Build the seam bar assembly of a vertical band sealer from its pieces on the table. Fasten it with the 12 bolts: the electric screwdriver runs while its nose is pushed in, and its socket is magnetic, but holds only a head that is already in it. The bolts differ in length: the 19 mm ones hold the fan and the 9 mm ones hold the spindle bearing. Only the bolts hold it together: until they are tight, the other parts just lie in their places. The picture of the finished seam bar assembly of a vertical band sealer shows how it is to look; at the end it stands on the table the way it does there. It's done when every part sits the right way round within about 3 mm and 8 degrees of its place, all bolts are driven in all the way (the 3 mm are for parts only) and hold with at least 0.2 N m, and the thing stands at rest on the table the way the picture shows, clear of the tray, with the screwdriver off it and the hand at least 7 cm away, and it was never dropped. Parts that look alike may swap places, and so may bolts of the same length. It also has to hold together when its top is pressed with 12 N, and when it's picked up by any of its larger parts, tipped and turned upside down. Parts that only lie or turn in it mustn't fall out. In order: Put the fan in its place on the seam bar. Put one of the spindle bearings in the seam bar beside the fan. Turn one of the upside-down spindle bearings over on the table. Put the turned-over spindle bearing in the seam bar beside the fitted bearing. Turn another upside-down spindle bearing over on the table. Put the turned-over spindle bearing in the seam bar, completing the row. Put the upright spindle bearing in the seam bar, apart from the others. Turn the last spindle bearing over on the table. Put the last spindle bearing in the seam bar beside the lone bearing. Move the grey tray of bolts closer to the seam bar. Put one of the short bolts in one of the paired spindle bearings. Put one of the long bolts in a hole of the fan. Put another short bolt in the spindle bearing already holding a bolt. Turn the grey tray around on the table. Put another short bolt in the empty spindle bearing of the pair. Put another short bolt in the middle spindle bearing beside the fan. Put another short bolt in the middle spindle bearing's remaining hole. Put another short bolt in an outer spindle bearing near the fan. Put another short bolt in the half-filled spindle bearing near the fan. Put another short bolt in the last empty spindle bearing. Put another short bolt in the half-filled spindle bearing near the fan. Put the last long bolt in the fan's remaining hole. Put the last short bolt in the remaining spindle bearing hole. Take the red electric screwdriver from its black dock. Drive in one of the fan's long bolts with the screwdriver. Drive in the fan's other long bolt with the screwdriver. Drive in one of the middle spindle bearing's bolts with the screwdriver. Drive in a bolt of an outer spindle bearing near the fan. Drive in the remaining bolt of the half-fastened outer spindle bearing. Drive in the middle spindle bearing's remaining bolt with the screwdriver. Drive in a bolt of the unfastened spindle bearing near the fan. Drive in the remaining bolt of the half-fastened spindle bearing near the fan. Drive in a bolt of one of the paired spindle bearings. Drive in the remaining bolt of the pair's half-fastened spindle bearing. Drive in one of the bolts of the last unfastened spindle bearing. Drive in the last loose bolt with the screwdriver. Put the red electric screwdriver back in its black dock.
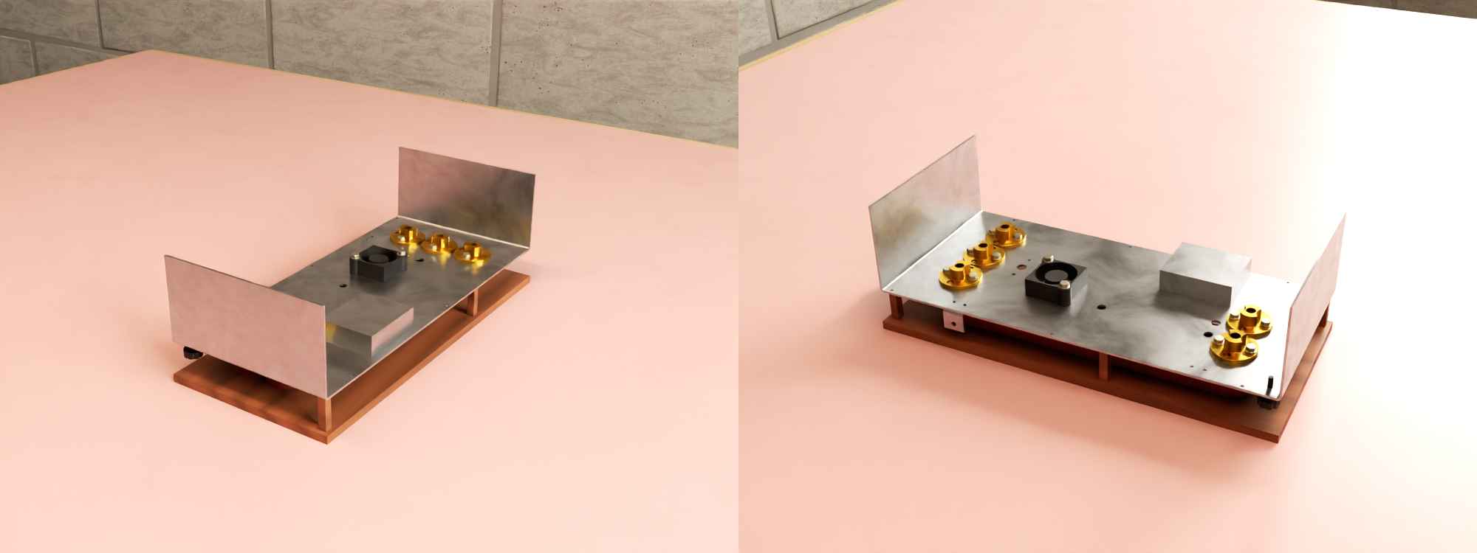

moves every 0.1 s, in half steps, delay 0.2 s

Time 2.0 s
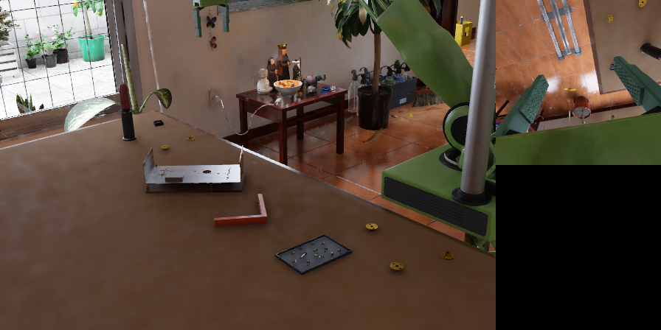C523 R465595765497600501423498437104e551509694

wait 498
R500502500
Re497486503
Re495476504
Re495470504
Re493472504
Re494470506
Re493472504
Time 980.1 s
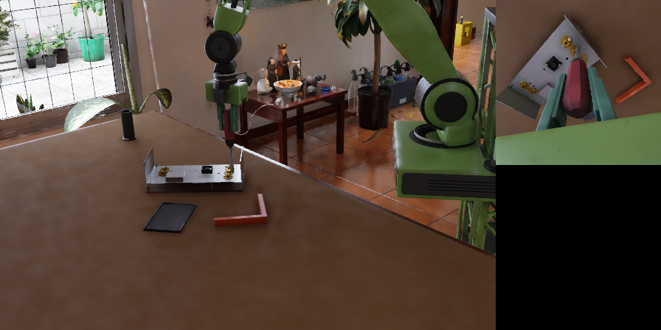C523 R480643643500600496587498451028e528477638

hold
hold
R500502500
R500496500
R500488500
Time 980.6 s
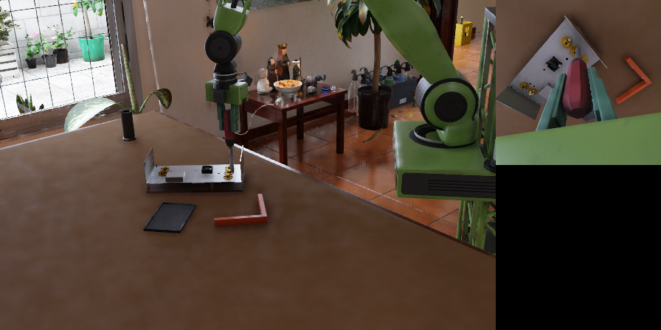C523 R480643643500600496587498451028e528477638

R500482500
R501476502
R501478504
R499488515
R501496527
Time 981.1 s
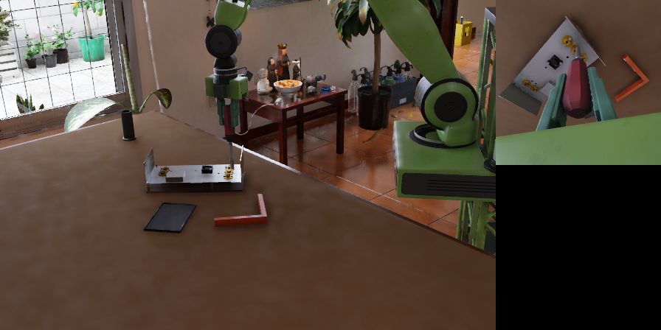C523 R480639644500600496587498451028e532474637

R502500531
R501504529
R500504519
R501504510
hold
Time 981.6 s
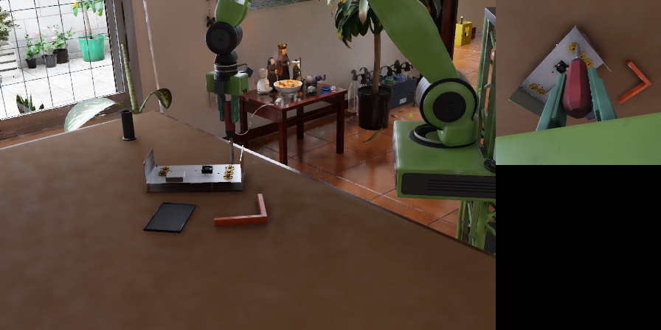C523 R481639651500600496587498451028e532474642

hold
hold
hold
hold
hold
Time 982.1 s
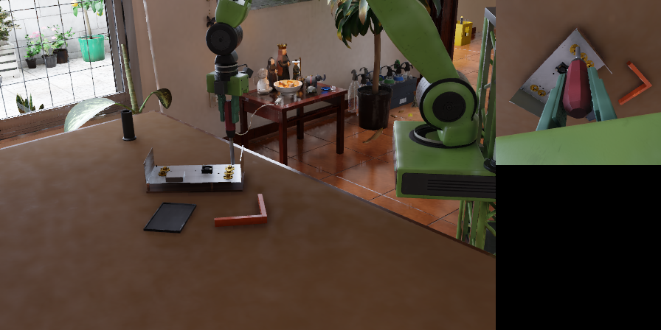C523 R481639651500600496587498451028e532474642

hold
hold
hold
hold
hold
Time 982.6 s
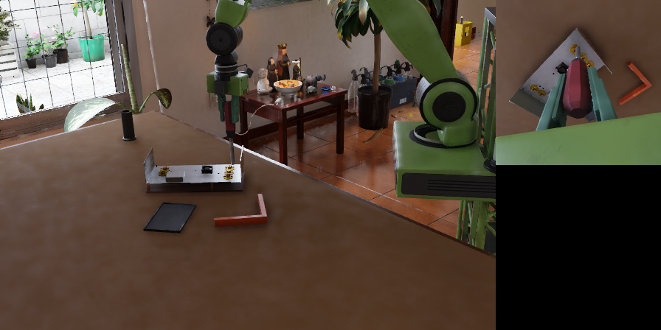C523 R481639651500600496587498451028e532474642

hold
hold
hold
hold
hold
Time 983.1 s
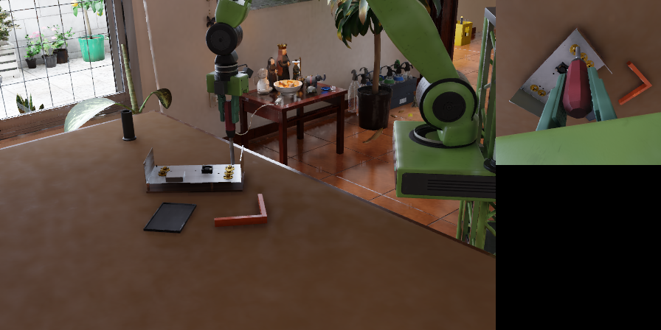C523 R481639651500600496587498451028e532474642

hold
hold
hold
hold
hold
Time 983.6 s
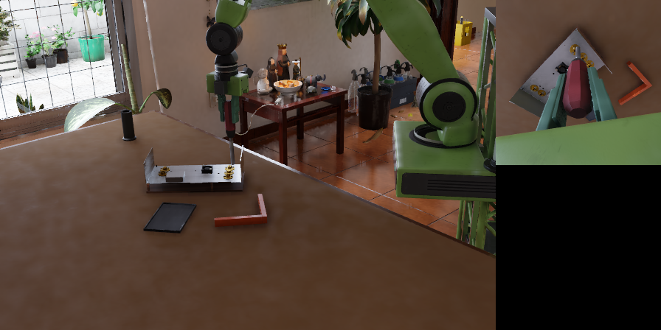C523 R481639651500600496587498451028e532474642

hold
hold
hold
hold
hold
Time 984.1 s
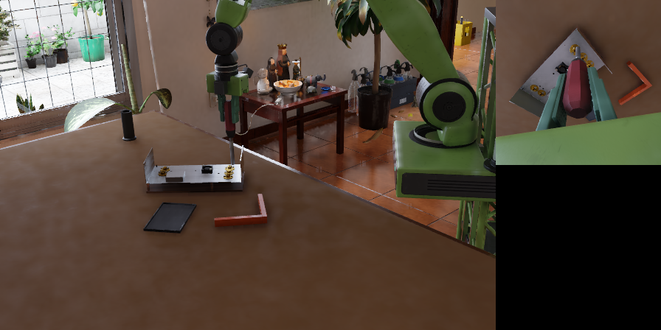C523 R481639651500600496587498451028e532474642

R500502500
R501504502
R501506502
R502506499
R499506498
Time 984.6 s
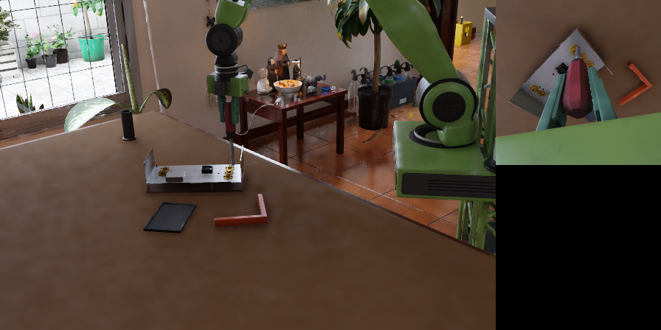C523 R481640651500600496587498451028e531475642

R499506498
R500506500
R500508500
R500510500
R501510502
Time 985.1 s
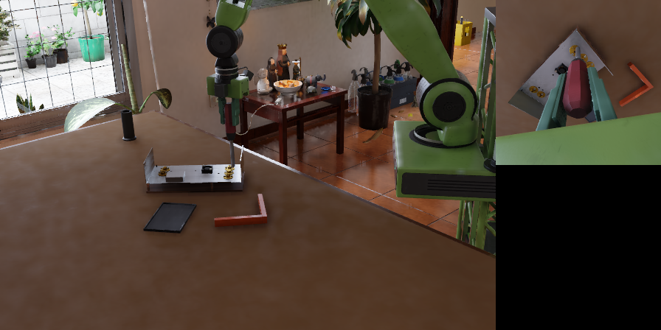C523 R481641651500600496587498451028e530476642

R501510502
R501510502
R498508501
hold
hold
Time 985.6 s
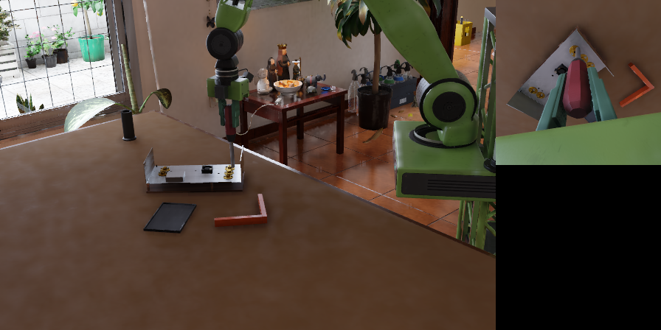C523 R481642651500600496587498451028e529476642

hold
hold
R500506500
hold
R501506502
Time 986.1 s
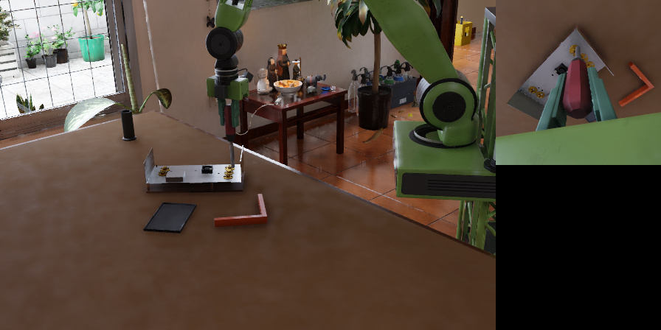C523 R481642651500600495587498451028e529476643

R501508502
hold
hold
hold
R501506504
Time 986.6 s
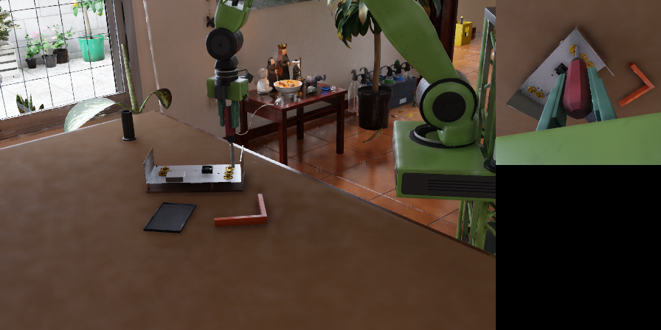C523 R481643650500600495587498451028e529477643

hold
hold
hold
hold
hold
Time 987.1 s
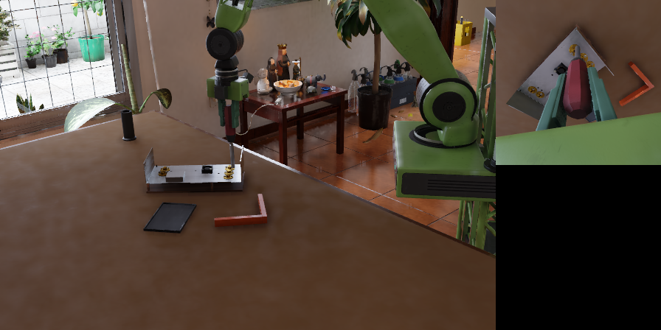C523 R481643651500600495587498451028e529477643

hold
R501506502
R503506501
hold
hold
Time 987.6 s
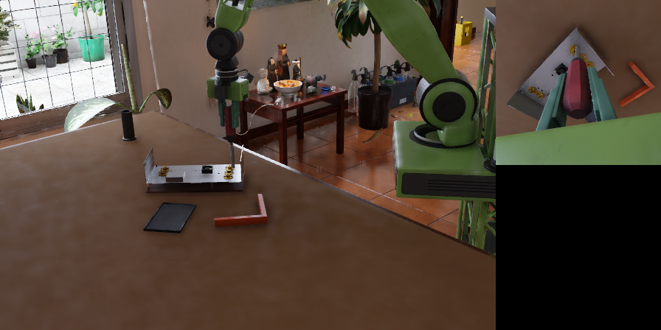C523 R481643651499600495587498451028e529477643

R501506502
hold
hold
hold
hold
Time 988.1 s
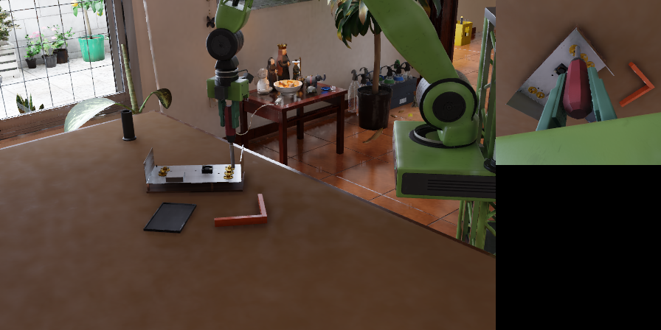C523 R481643651499600495587498451028e529477643

R501506502
R501508502
R501508502502502499500
hold
hold
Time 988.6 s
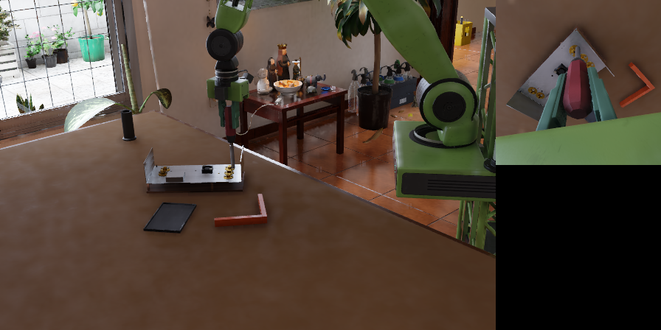C523 R481643651500600496587498451028e528477642

hold
hold
hold
hold
hold
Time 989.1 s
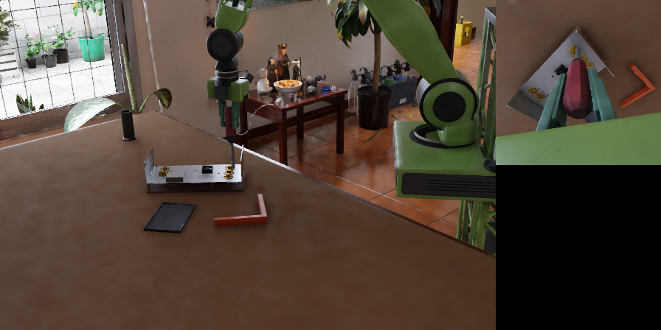C523 R481643651500600496587498451028e528477642

hold
R500502500
R500498500
R500490500
R500484500
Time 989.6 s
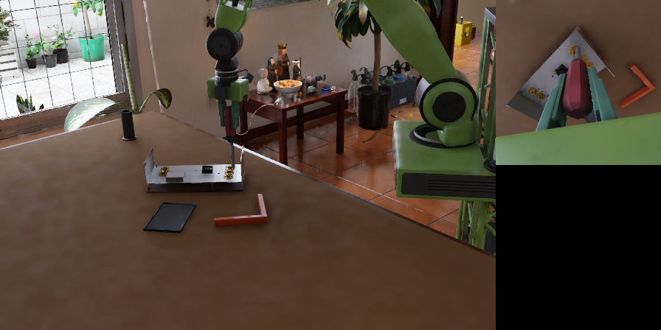C523 R481643651500600496587498451028e529476642

R500480500
R499478503
R492484503
R484490501
R478498499
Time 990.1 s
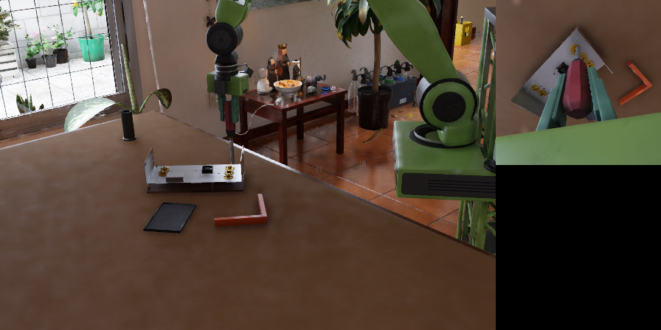C523 R480638651500600496587498451028e532474642

R477504500
R483506499
R492504501
R498502501
hold
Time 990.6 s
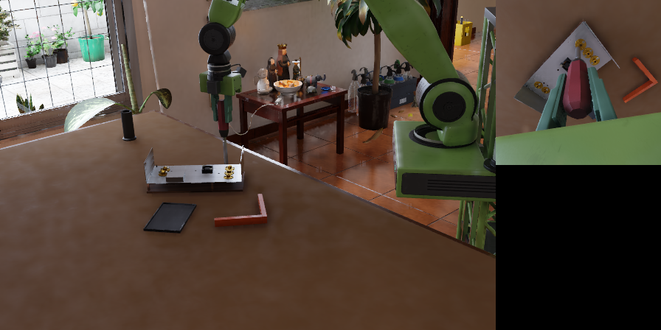C523 R476639651500600496587498451028e530476642

hold
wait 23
R500502500
R500504500
R500506500
R500506500
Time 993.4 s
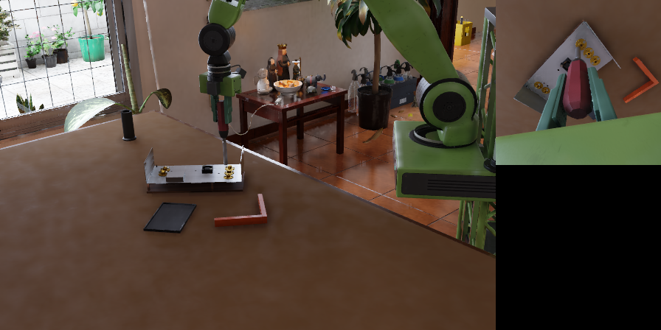C523 R476640651500600496587498451028e529476642

R500506500
R500506500
R500506500
R500508500
R500508500
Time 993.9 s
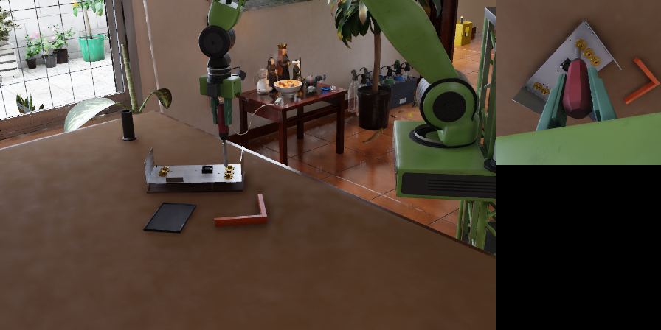C523 R476641651500600496587498451028e528477642

R500510500
R500510500
R500510500
R501510497
hold
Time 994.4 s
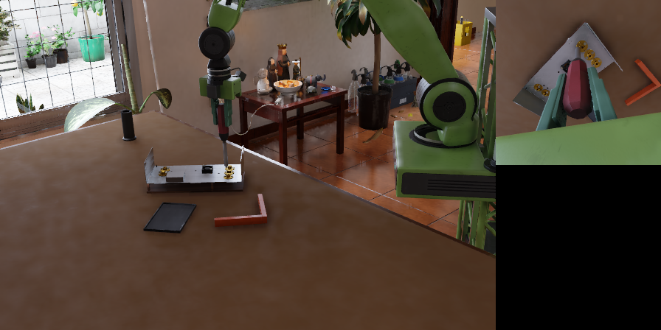C523 R476642652500600498587499451028e527477642

hold
R501512496
hold
R501512496
hold
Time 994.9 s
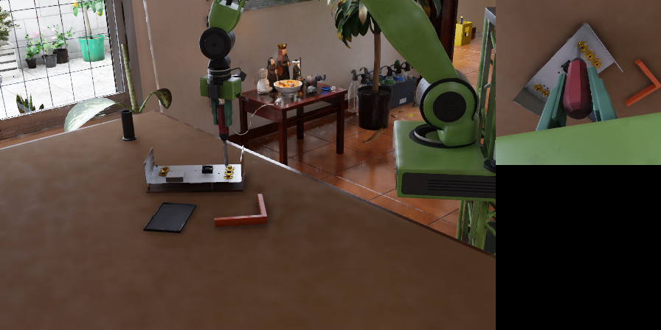C523 R476642652500600498587499451028e527477642

hold
R500506494
hold
hold
hold
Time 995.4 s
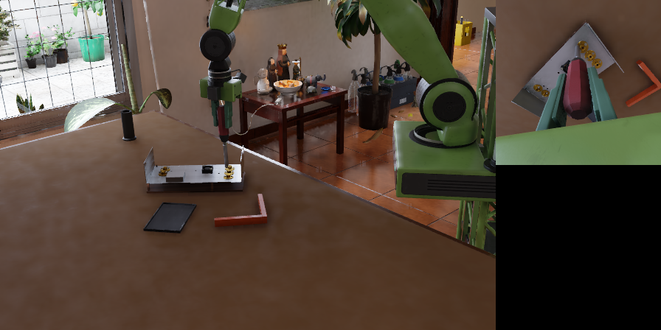C523 R476643652499600498587500451028e527478642

hold
hold
hold
hold
hold
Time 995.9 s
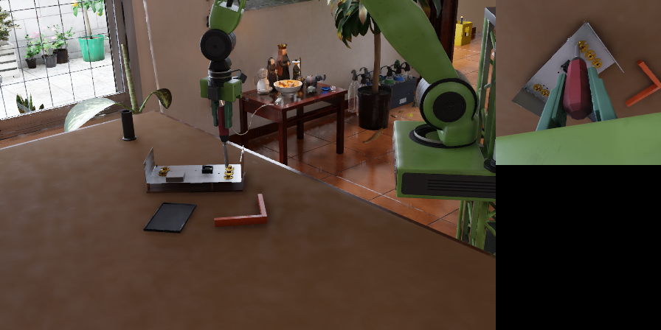C523 R476643652499600498587500451028e527478642

hold
R502506499
hold
R501506497
hold
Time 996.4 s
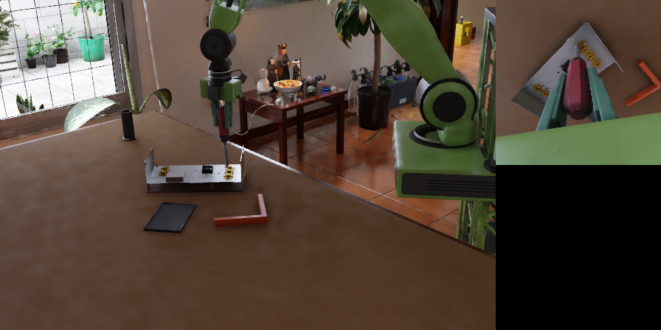C523 R476643652499600497587499451028e526478642

hold
R501506497
hold
hold
hold
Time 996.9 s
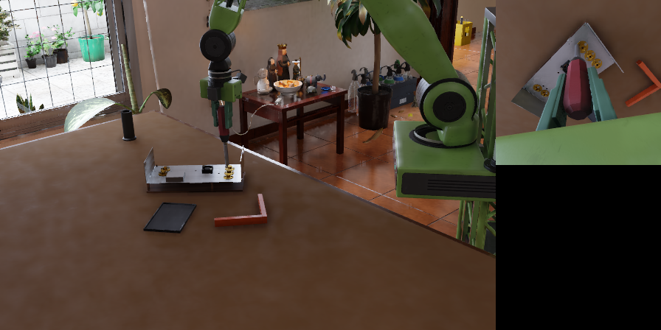C523 R476643651499600498587500451028e526478642

hold
hold
hold
hold
R499506498
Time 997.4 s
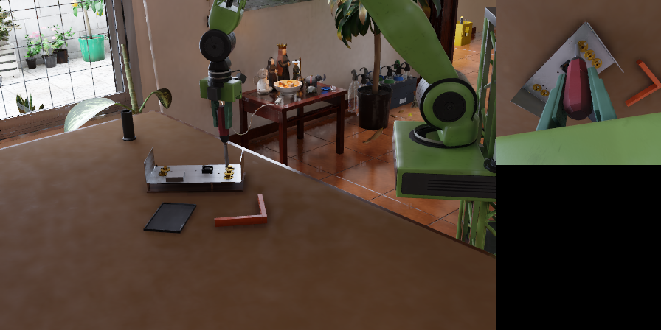C523 R476643651499600497587499451028e526478642

hold
hold
hold
hold
hold
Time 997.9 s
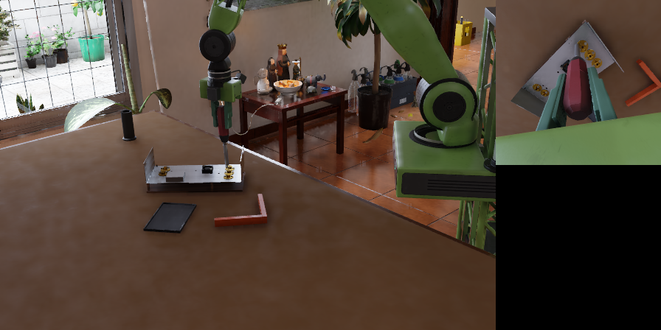C523 R476643651499600497587499451028e526478642

hold
hold
hold
hold
hold
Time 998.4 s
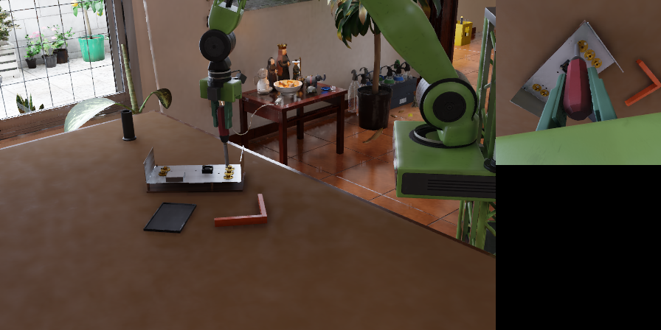C523 R476643651500600497587499451028e526478642

hold
hold
hold
R502506499
hold
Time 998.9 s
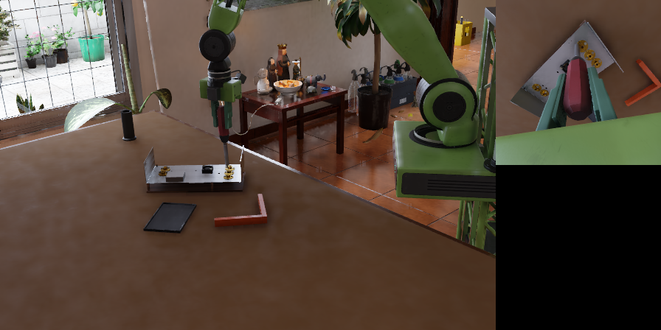C523 R476643651500600497587499451028e526478642

hold
hold
hold
hold
hold
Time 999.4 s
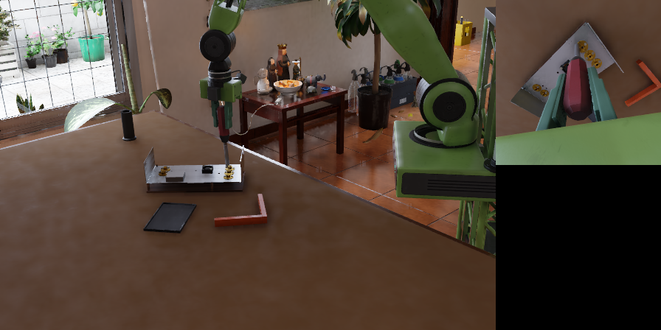C523 R476643651500600497587499451028e526478642

R500506500
hold
hold
R500508500
hold
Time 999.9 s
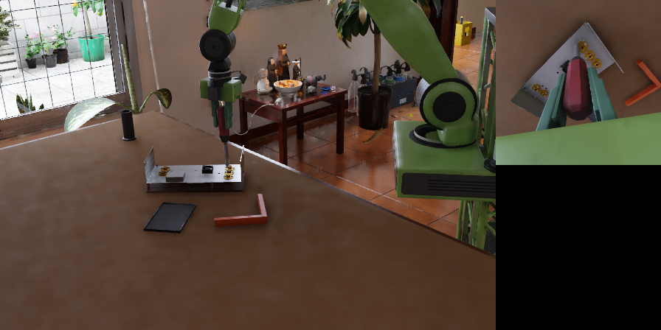C523 R476643651500600497587499451028e526478642

hold
hold
hold
hold
hold
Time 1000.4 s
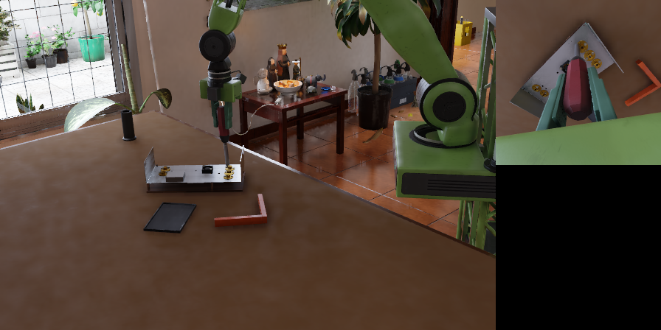C523 R476644651500600497587498451028e526478642

hold
hold
hold
hold
hold
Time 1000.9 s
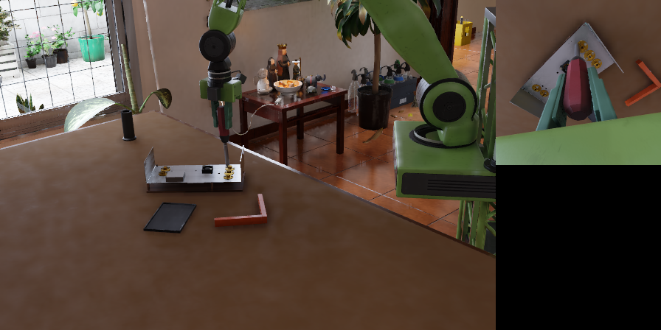C523 R476644651500600497587498451028e526478642

hold
hold
hold
hold
hold
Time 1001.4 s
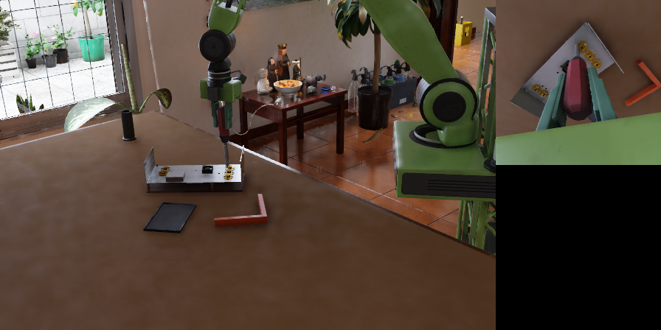C523 R476644651500600497587498451028e526478643

hold
hold
hold
hold
hold
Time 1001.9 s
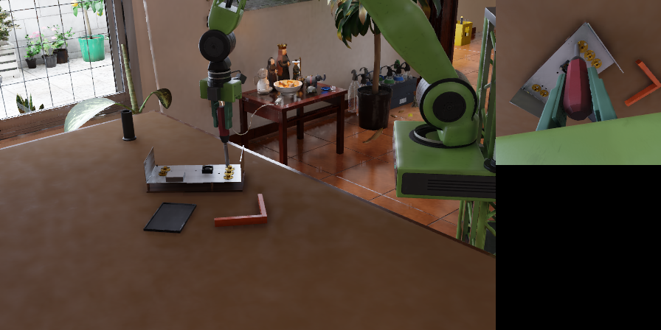C523 R476644652500600497587499451028e526478642

R499508498
hold
hold
hold
R499510498
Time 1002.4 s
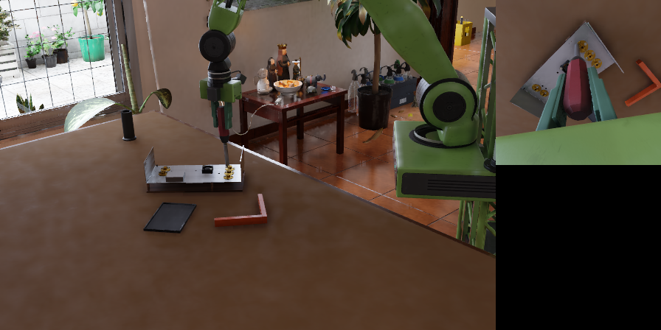C523 R476644651500600497587499451028e526478642

hold
hold
hold
hold
hold
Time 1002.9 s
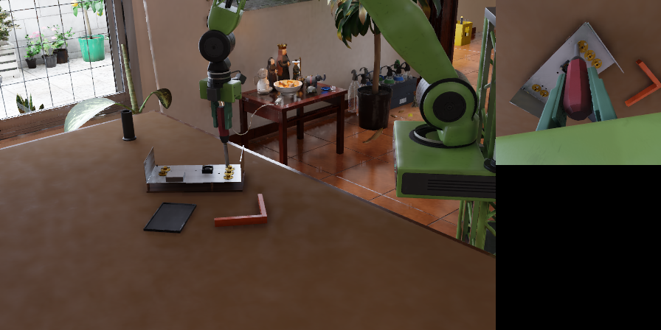C523 R476644651500600497587499451028e526479642

hold
hold
hold
hold
hold
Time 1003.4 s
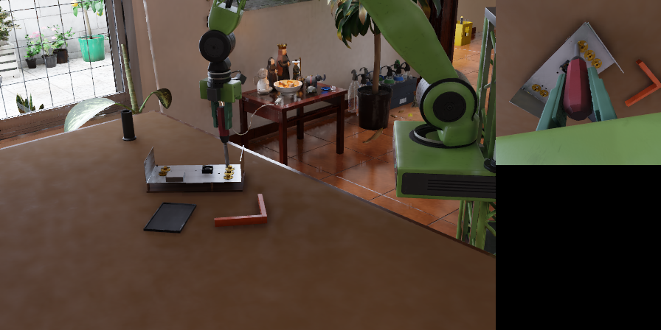C523 R476644651500600497587499451028e526479642

hold
hold
hold
hold
hold
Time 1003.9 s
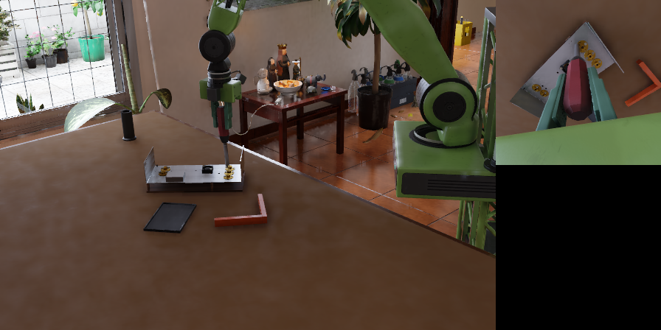C523 R476644651500600497587499451028e526479642

hold
hold
hold
hold
hold
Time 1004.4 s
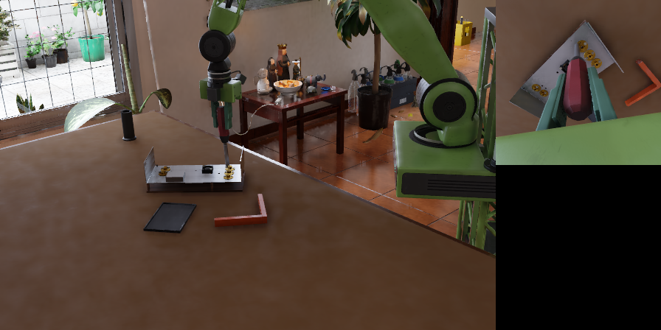C523 R476644651500600497587499451028e526479642

R502510499
hold
hold
hold
R500512500
